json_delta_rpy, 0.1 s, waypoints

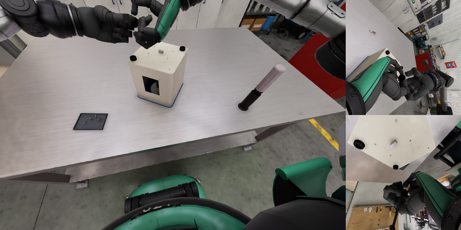R 564 6 305, 26 96 -1, -41 11 -91, 20, tips 17 22 107, 17 71 108, 7 44 74, -10 40 66, -21 39 59. L 562 -13 310, -27 -96 0, -87 24 42, 9, tips 18 -30 107, 18 -62 108, 6 -45 66, -10 -42 58, -21 -41 53. Base. Camera 167 -18 443, 51 -15 -84, -22 -98 5

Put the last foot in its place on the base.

{"right": {"position": {"x": -0.6, "y": 0.4, "z": 0.6}, "thumb": {"thumb_x": -0.1, "thumb_y": 0.1, "thumb_z": 0.0}, "index": {"index_x": 0.0, "index_y": -0.4, "index_z": 0.0}, "middle": {"middle_x": 0.0, "middle_y": 0.0, "middle_z": 0.1}, "ring": {"ring_x": 0.0, "ring_y": -0.3, "ring_z": -0.1}, "little": {"little_x": 0.5, "little_y": 0.0, "little_z": -0.4}}, "left": {"position": {"x": -0.4, "y": 0.0, "z": 0.4}, "grip": 0.05, "thumb": {"thumb_x": -0.2, "thumb_y": -2.0, "thumb_z": -1.3}, "index": {"index_x": 1.1, "index_y": 4.9, "index_z": -2.4}, "middle": {"middle_x": 0.0, "middle_y": -0.1, "middle_z": 0.0}, "ring": {"ring_x": -0.2, "ring_y": 0.4, "ring_z": 0.9}, "little": {"little_x": 0.3, "little_y": 0.0, "little_z": -0.1}}, "base": {"forward": 0.0, "left": 0.6, "turn_left": 0.0}}
